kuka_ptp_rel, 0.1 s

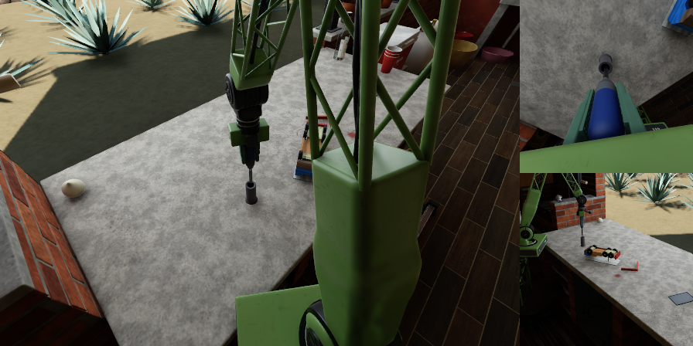R joints -16 18 134 1 29 8, 543 143 213, -4 0 -100, 13 -99 0, 32. Torso joints 580. Base. Head -8 48. Camera 18 184 740, 66 -9 -74, -14 -99 0

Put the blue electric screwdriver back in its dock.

PTP_REL {A1 -0.09, A2 0.63, A3 0.30, A4 0.05, A5 -0.91, A6 0.04}
GRIP(0.0)
